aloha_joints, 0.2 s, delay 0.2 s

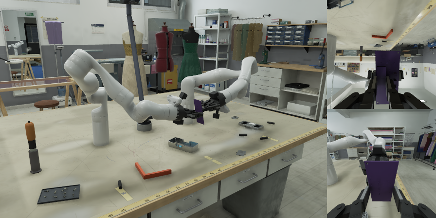R joints -31 61 -52 103 -56 44 136, 520 -22 240, 0 98 -19, 100 0 -1, 51. L joints -39 73 -74 105 -21 28 106, 507 27 249, 0 -97 -23, 100 0 -1, 18. Camera 1424 -866 599, -78 56 -27, 58 81 0
[-0.681, 1.266, -1.293, 1.832, -0.371, 0.496, 1.842, 0.21, -0.534, 1.072, -0.914, 1.793, -0.986, 0.759, 2.379, 0.59]

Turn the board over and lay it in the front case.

[-0.680, 1.266, -1.293, 1.832, -0.371, 0.495, 1.842, 0.38, -0.534, 1.072, -0.914, 1.793, -0.986, 0.760, 2.379, 0.48]
